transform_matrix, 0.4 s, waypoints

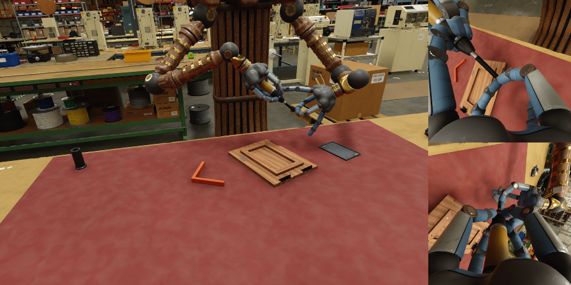R 511 2 243, 21 70 -68, 80 27 54, 24, tips 0 -23 178, 21 -3 177, 2 21 178, -21 4 178. L 535 88 157, -35 -76 -56, -93 36 8, 0, tips 0 7 162, 130 1 169, -1 -7 162, -130 0 169. Base. Camera 1594 -454 589, -89 13 -44, 17 98 -5
right matrix: -0.563 0.798 0.215 0.511 0.655 0.273 0.705 0.002 0.504 0.537 -0.676 0.243; gripper: 0.024; thumb: 0.000 -0.023 0.178; index: 0.021 -0.003 0.177; middle: 0.002 0.021 0.178; ring: -0.021 0.004 0.178
left matrix: -0.139 -0.927 -0.347 0.535 -0.544 0.365 -0.756 0.088 0.828 0.084 -0.555 0.157; gripper: 0.000; thumb: 0.000 0.007 0.162; index: 0.130 0.001 0.169; middle: -0.001 -0.007 0.162; ring: -0.130 0.000 0.169
base: 0.000 0.000 0.000

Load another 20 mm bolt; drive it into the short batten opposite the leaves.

right matrix: -0.563 0.798 0.214 0.510 0.657 0.275 0.703 0.002 0.502 0.536 -0.679 0.244; gripper: 0.010; thumb: -0.001 0.006 0.159; index: -0.012 -0.004 0.155; middle: -0.003 -0.008 0.160; ring: 0.019 -0.006 0.149
left matrix: -0.139 -0.928 -0.347 0.534 -0.543 0.364 -0.756 0.085 0.828 0.084 -0.555 0.157; thumb: 0.000 0.006 0.161; index: 0.131 0.000 0.169; middle: 0.000 -0.005 0.161; ring: -0.131 0.000 0.169
